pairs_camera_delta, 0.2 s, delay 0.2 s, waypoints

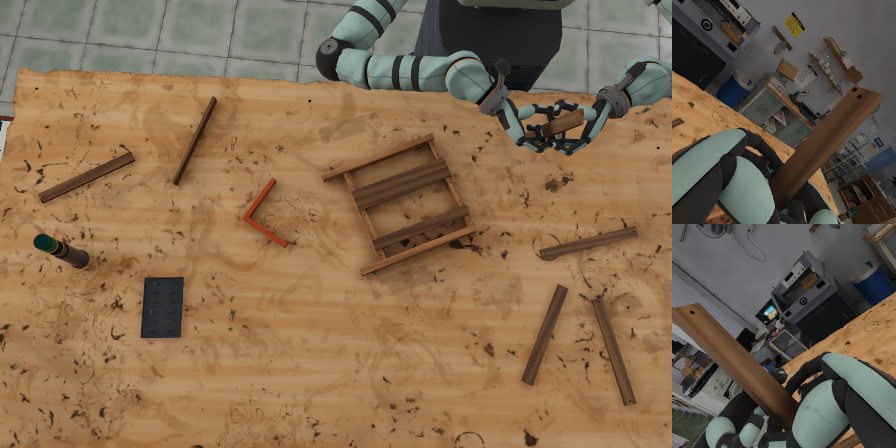R 417 -179 1124, 100 5 0, -5 100 0, 12, tips 14 22 91, 15 55 92, 5 38 52. L 402 -182 1108, -100 -5 1, 5 -100 -1, 26, tips 13 -13 91, 13 -66 92, 5 -36 62. Base. Camera 1466, 1 -25 -97

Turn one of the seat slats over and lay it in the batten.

R: position x=-2 y=+0 z=+1 rotation rx=+0.5 ry=+0.5 rz=-0.1 grip=-12 thumb thumb_x=+0 thumb_y=+11 thumb_z=-4 index index_x=+1 index_y=-11 index_z=-5 middle middle_x=+0 middle_y=+0 middle_z=+0 | L: position x=+12 y=+0 z=+0 grip=+1 thumb thumb_x=+0 thumb_y=+0 thumb_z=+0 index index_x=+0 index_y=-1 index_z=+0 middle middle_x=+0 middle_y=+0 middle_z=-1
